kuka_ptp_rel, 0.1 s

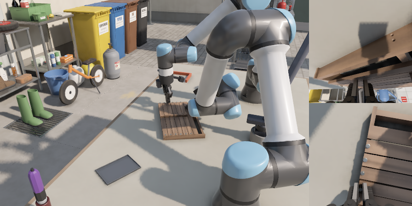R joints 20 18 116 129 94 164, 489 -142 814, -5 -9 -99, -59 80 -5, 6. L joints 60 35 121 194 121 34, 360 -110 811, 71 -20 -68, 26 97 -1, 8. Camera 72 1046 1454, 34 -82 -47, -93 -38 -2

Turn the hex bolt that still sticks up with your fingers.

R: GRIP(0.0)
L: GRIP(8.5)
